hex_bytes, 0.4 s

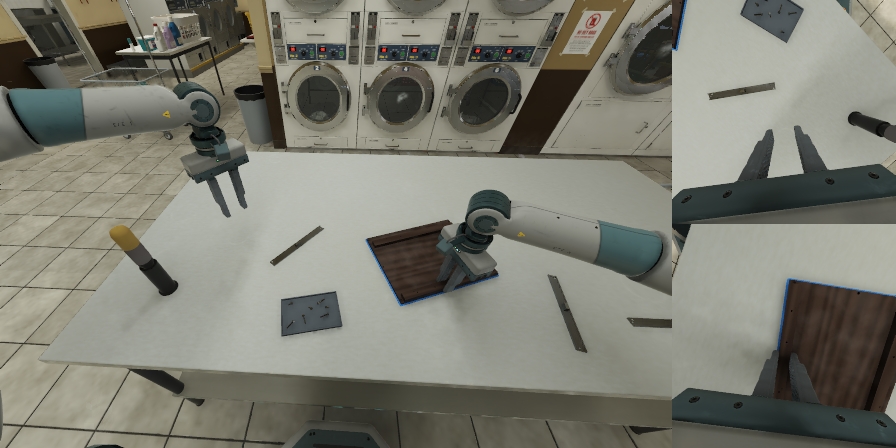R 296 577 365, 0 100 2, -29 -2 96, 20. L -271 424 500, 0 100 0, -69 0 -73, 38. Base. Camera 602, 0 70 72, 100 0 0

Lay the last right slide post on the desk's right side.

7F77FC7FF800800800BB57F77F67FF800800800B3B800800800
